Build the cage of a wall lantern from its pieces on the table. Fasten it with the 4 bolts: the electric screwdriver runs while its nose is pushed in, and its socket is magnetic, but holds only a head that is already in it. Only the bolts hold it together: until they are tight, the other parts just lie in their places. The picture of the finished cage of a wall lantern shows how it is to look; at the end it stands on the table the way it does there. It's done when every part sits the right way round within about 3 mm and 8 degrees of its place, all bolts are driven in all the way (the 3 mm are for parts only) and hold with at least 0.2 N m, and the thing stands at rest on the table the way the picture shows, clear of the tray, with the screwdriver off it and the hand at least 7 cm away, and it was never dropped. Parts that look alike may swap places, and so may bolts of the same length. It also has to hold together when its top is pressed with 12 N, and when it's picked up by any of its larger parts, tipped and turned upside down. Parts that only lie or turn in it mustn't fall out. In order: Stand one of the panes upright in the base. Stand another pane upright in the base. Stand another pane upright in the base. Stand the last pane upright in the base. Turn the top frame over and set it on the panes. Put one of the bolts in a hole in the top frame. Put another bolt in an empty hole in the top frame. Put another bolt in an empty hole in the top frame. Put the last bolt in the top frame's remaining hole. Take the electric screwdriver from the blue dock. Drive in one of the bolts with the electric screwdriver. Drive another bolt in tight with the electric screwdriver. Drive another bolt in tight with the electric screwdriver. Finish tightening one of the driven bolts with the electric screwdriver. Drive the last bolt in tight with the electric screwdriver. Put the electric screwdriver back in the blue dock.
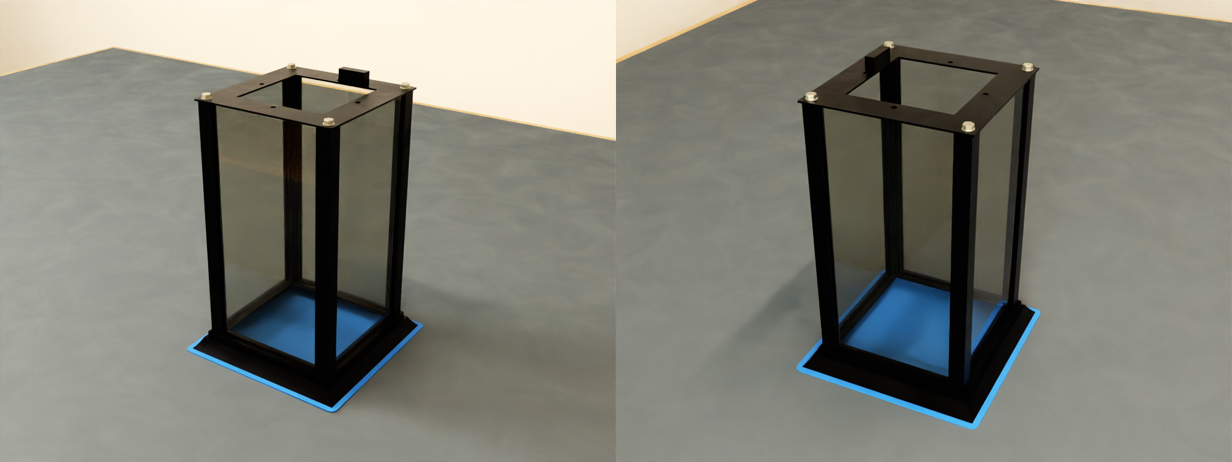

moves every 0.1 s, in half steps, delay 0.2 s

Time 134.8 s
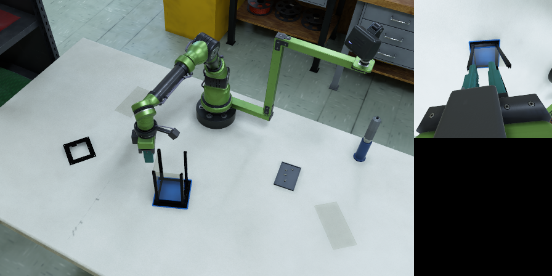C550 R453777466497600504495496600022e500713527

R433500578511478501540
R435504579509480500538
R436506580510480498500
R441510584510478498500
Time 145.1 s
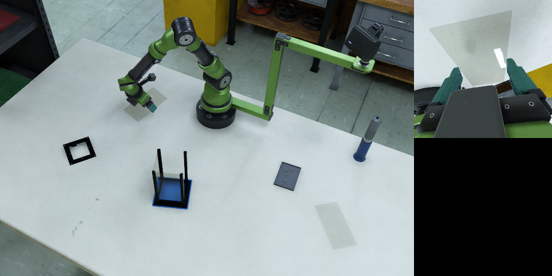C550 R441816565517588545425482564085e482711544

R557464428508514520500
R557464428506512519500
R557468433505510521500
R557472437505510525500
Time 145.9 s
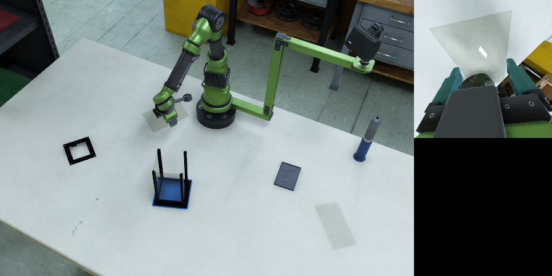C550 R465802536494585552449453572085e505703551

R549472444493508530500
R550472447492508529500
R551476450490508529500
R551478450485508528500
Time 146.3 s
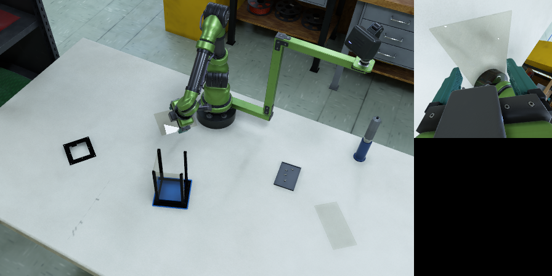C550 R476796523477584549465445576085e510702554

R550482451485506526500
R548484450485506526500
R544486449483508525500
R543490448481508524500
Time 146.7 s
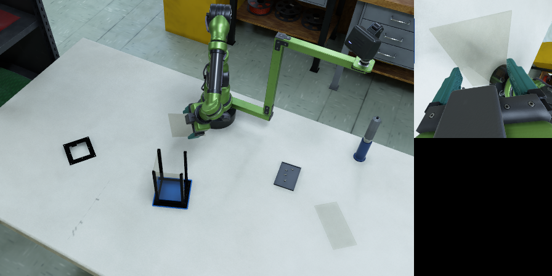C550 R487791512461582542481448583085e512702554

R542496445479508523500
R539502441479508523500
R533510440480506521500
R524516440480506521500
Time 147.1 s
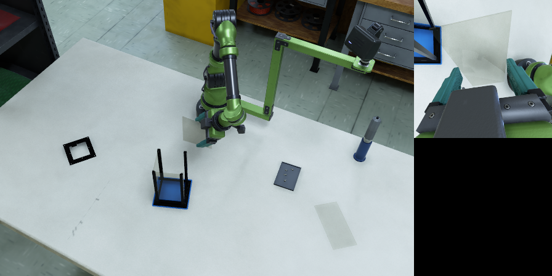C550 R496789502450579535494457590085e516703548

R517522437477506522500
R511530431476506524500e536528444
R500538426476504526500
R491542426476502528500
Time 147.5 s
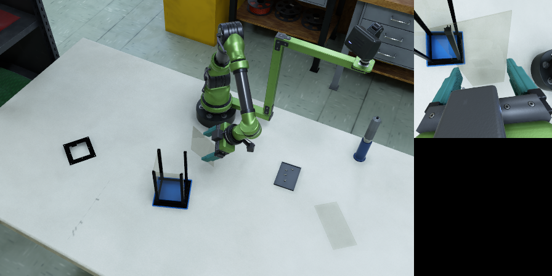C550 R502794486437573524507474596085e521707537

R481544427476498528500
R472542436480496526500
R461538453485498520500
R458534472492498512500
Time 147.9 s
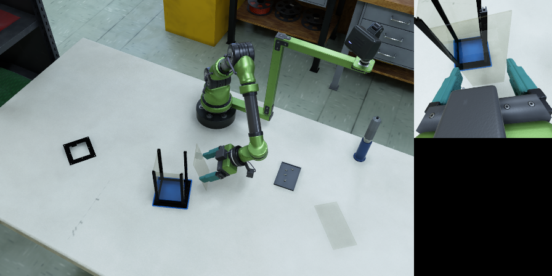C550 R499803470422562513511493599085e529717523

R463526488495498504500
R476518499
R488508501
hold
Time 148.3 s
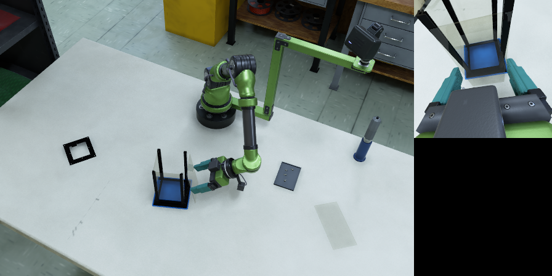C550 R491810465418556509510500599085e530723515

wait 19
R498502499
R496504498
R496504498
R498504499
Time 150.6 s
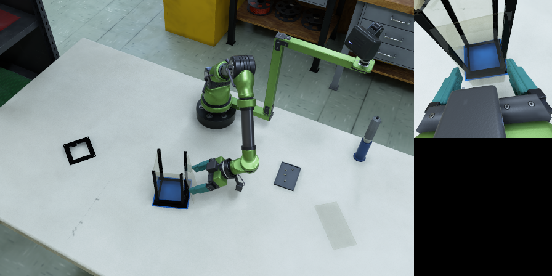C550 R490811465418556509510500599085e530723515

R500504500
hold
R500500500
hold
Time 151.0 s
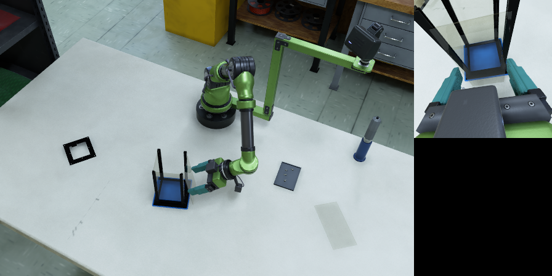C550 R490812464418556509510500599085e530724514

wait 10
R500500500500500500514
hold
hold
hold
hold
hold
R503496499
R513484497504496497500
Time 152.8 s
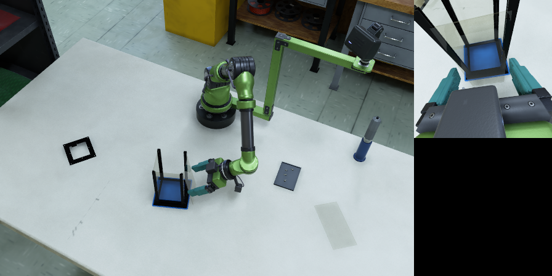C550 R490812464418556509510500599094e530724514

R521464495510492489500
R516440495520484479500
R505422498526476471460
R499420502528470467460
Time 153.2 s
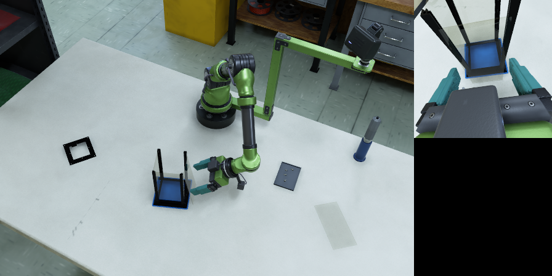C550 R492808464420559508507496600094e529722516

R499428502526468466460
R498438499526468466500
R497446496526466466460
R495454497522462466460
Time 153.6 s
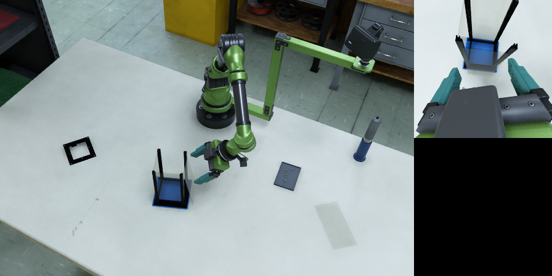C550 R493791464435575506483478596083e521711529

R496460500519462467472
R493468501516460468500
R490476502515458467500
R490482502512458468500
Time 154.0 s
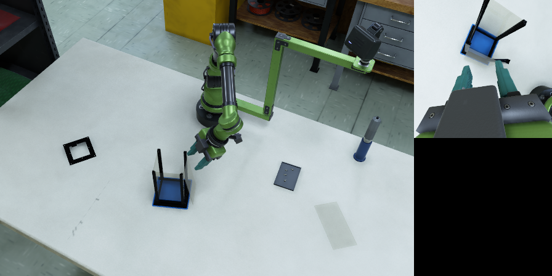C550 R492781463452588504454471584046e515707536

R489488503509458469500
R487496503508456468500
R486502502505456469500
R486510502500456469500
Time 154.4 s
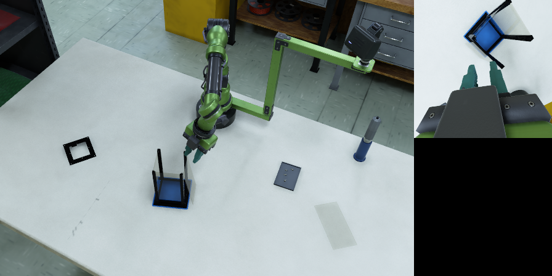C550 R490776464477597502422481559026e510706539

R484518501499456468500
R484528501498458470500
R486536502496462473500
R487540503497476485500
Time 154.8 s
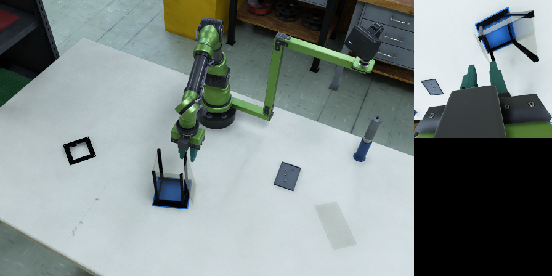C550 R487777465499600499406499533026e504706539

R490538502498490495500
R495524502
hold
R500498500500500500500
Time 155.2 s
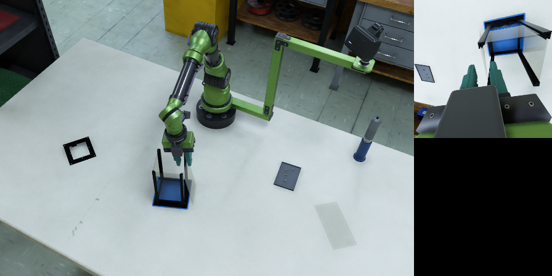C550 R484786465515599499402515510026e500708536

hold
hold
hold
hold
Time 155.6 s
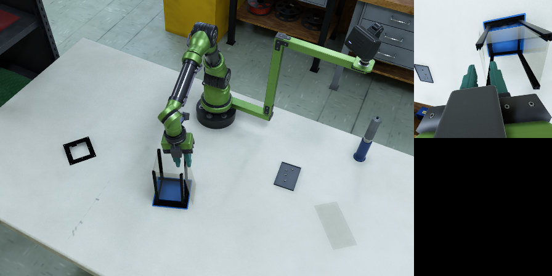C550 R484787465515599499402516510026e500708536

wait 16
R500502500
R504518502
R507536504
R512552504499500497500
R513560502
R512556499
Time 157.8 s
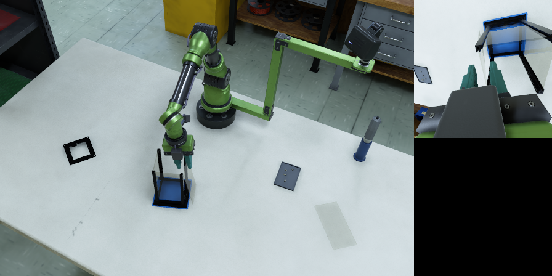C550 R484791465516599499402516510026e500709535

R511544497
R505528498
R501514498
hold
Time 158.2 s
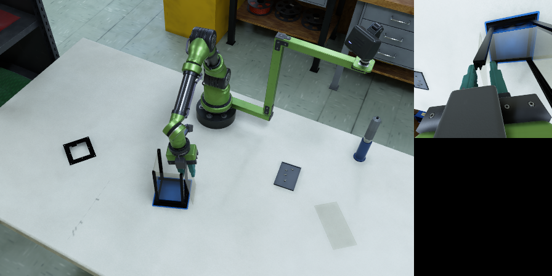C550 R487801465517599498402517510026e498711532

hold
R499500502500500500474
hold
hold
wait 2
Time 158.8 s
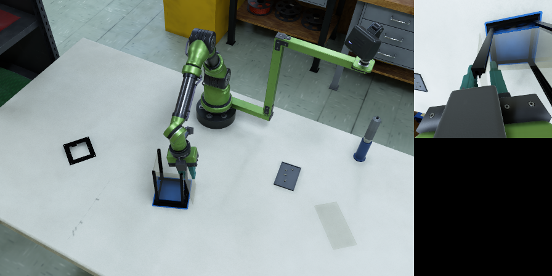C550 R487804465517599498402517510026e498711531

hold
hold
hold
hold
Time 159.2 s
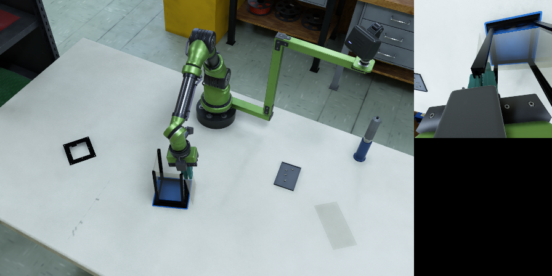C550 R487804465517599498402517510006e498711531

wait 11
R502484496
R505462496
R506438496500500504500
R503420499500500509500
R501408503503500513500
R499404502503500515500
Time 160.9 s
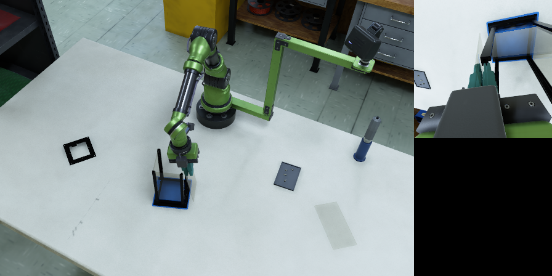C550 R488797465515599498402515510006e500709534

R501400498502500514500
R501396498501500512500
R501394498502498510500
R496394500
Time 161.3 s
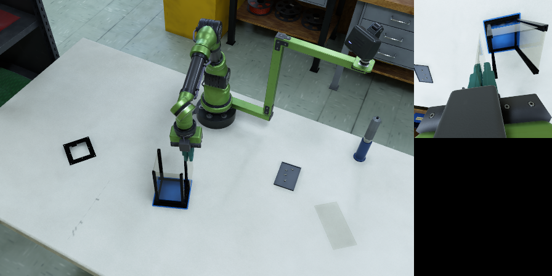C550 R488775465505600500401505511006e504706539

R493422505501484503500
R487462511499462502500
R484488514500450500500
R482498518502446501500
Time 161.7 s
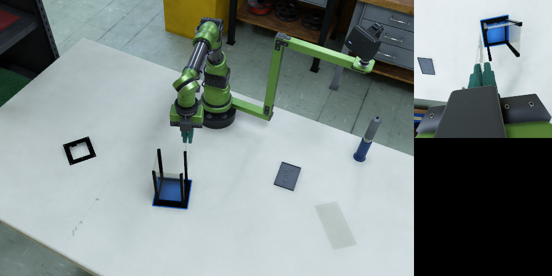C550 R487754465500600500400500505006e505706540

R482500518501446503500
R479502519501446503500
R479502519504444502500
R479500519504444502500
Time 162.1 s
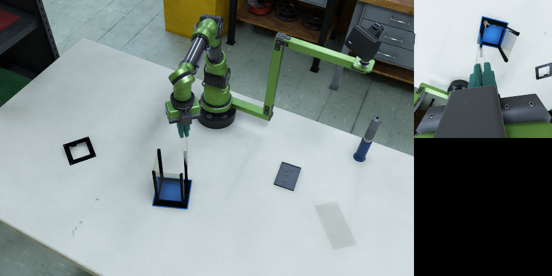C550 R483752469499600500406499466006e504705543

R480500517502446501500
R480502517501446503500
R482502518501444503500
R483500520502444501500
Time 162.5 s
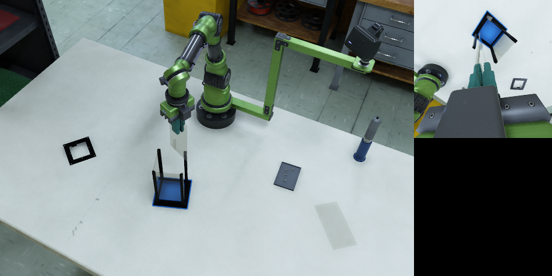C550 R479753473497600501425499434006e504704546

R484498519504446502500
R483500516504448502500
R486504513502456501500
R490508511502470501500
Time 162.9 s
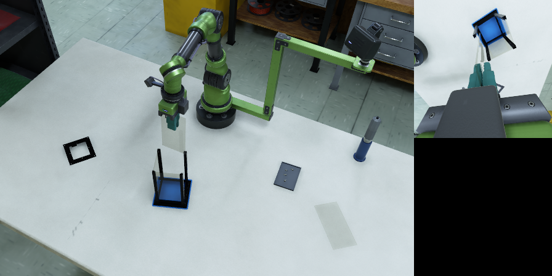C550 R475753477496600501464499407006e504703549

R495510506502484501500
R499510502
hold
hold
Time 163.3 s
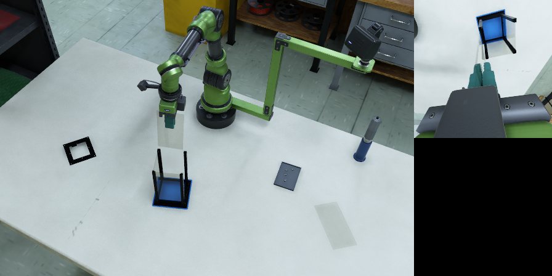C550 R472754479495600501487500401006e505703551

hold
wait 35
R499504497
R499506497
R500506500
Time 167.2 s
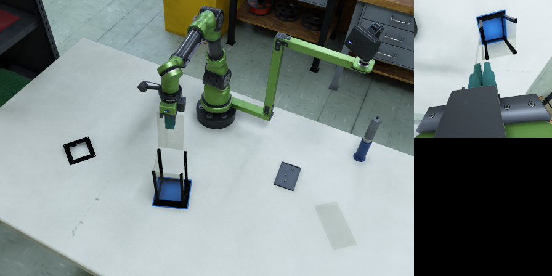C550 R473755479495600501487500401006e505703551

R500506500
R503504499
R504500500
R506498501500498500500
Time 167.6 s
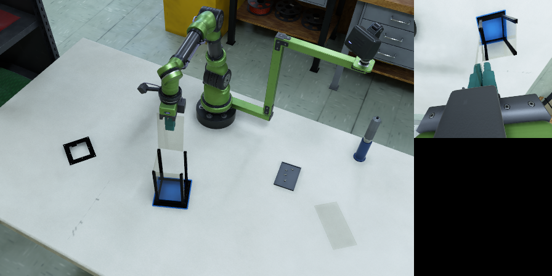C550 R472757479495600501487500401006e504703550

R505500498
hold
R505500496
R505500496
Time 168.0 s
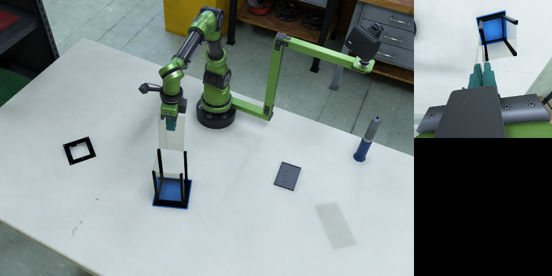C550 R473757479494600501488500401006e505703551

R505500496
R505500494
hold
R503500499
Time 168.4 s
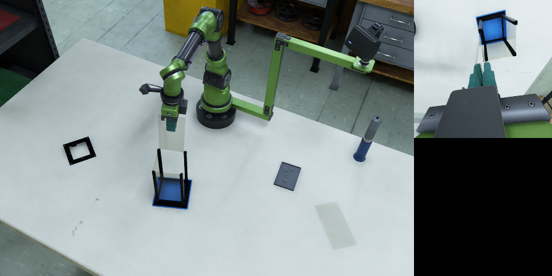C550 R473757478494600502488501401006e505703550

R505500503
R507504504
R506510501
R505512498500498496500
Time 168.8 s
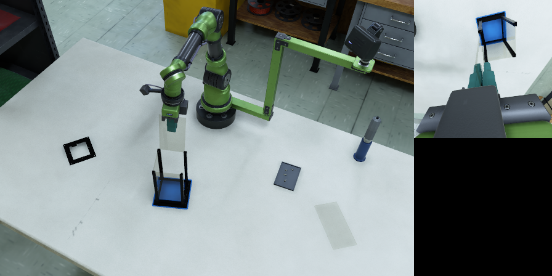C550 R474757478494600501488501401006e505703550

R504510497500496496500
hold
R504510497498494495500
R504510497498494495500
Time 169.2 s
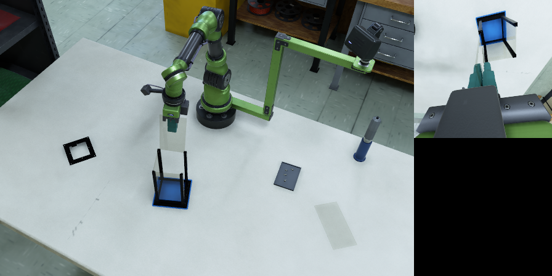C550 R474757478493600501489501401006e505703551

R502510496500494496500
R504504497500498496500
R504504500499502497500
R504506502497504496500
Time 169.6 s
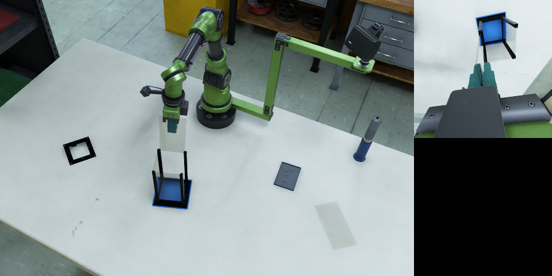C550 R474758478494600501492501400006e505703550

R499508502498502495500
R496508500499500493500
R493508501499498493500
R493510501499500493500
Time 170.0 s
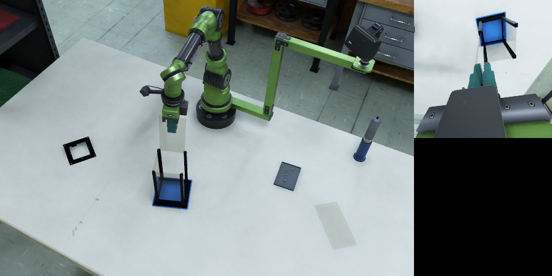C550 R474758478494600501490500401006e505703551

R496510500498500495500
R497506501499500497500
hold
hold
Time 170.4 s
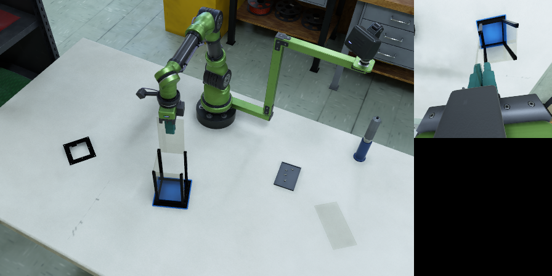C550 R473760478499600500491500400006e504703550

hold
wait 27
R501508498
R503518499
R501530498
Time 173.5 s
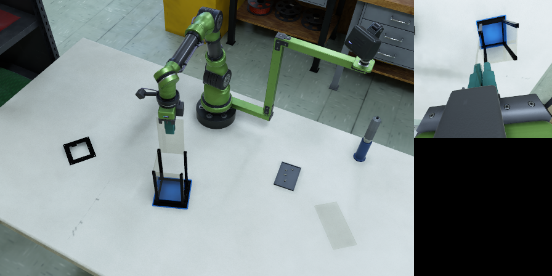C550 R472760478500600500491500400006e504703550

R498536499
R498542499499500497500
R501544498
R501544498
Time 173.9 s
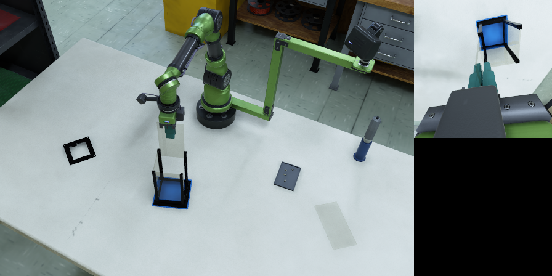C550 R472765478499600500491500400006e503704549

R500546500
R500548500
R500548500
R501548498
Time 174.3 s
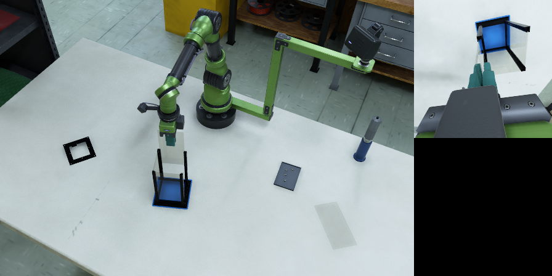C550 R472777478500600500490500400006e502704548

R501548498
R500548500
R500546500
R500540500
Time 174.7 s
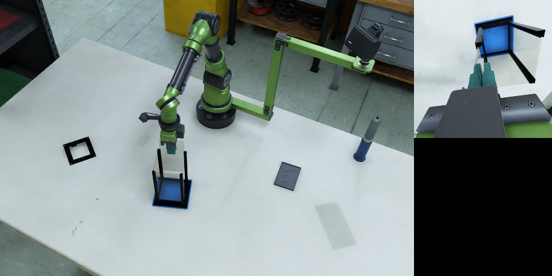C550 R472788478500600500490500400006e501705546

R502534501
R501528503
R499522502
R499516502
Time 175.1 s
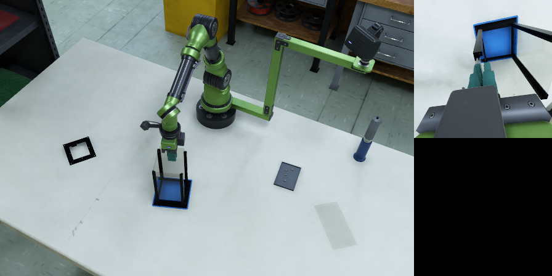C550 R472796478500600500490500400006e499706543

R499508502
R499504502
R499504502
hold
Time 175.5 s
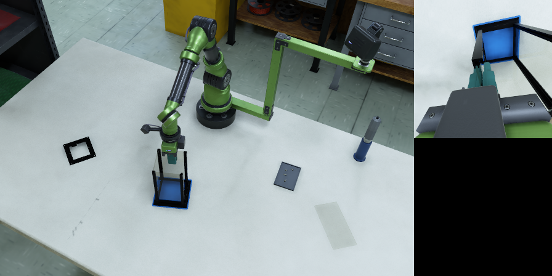C550 R472800479500600500490500400006e498706542

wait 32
R500504500
hold
hold
hold
hold
hold
hold
hold
hold
hold
hold
hold
hold
hold
hold
hold
hold
hold
hold
hold
hold
hold
hold
hold
hold
hold
hold
hold
hold
hold
hold
hold
R499504502500500500516
hold
hold
hold
hold
hold
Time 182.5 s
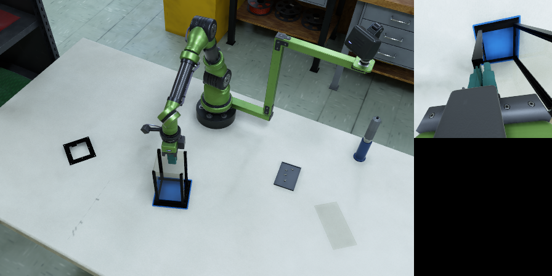C550 R472801479500600500490500400013e499706542

R500492500
R500470500
R500446500
R500424500
